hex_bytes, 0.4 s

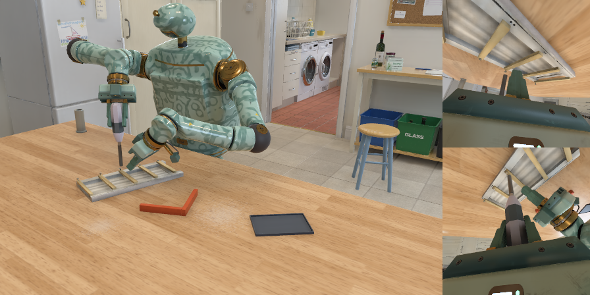R -325 336 1169, 3 85 -52, 100 0 7, 33. L -282 468 1137, -61 74 26, -38 1 -92, 0. Base. Camera 1286, 0 33 94, 100 -1 0

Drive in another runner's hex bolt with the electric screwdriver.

7DD7C4829800800800CA37EE84C825800800800FFF800800800
